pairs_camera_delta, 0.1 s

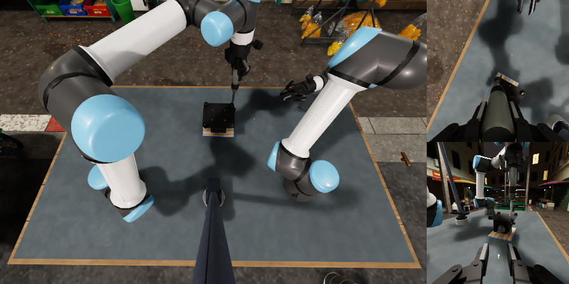R 384 -247 880, -93 36 -8, -36 -84 40, 30. L 98 -290 703, 2 42 91, 46 80 -38, 36. Camera 842, 0 -43 -90

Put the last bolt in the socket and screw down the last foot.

R: position x=+0 y=+0 z=+0 | L: position x=-1 y=+1 z=+3 rotation rx=-0.1 ry=-0.2 rz=+0.1 grip=-9
